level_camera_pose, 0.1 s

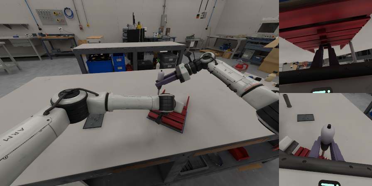R 111 273 492, -81 56 18, 21 0 98, 30. L 196 388 436, 39 62 68, -87 0 50, 17. Base. Camera 448, 0 57 82, 100 0 0
R528568373419556518521500598030 L549597359539562568413500550017 B500500500

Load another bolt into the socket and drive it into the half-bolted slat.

R528570373419556518521500598020 L549597359539562568413500550000
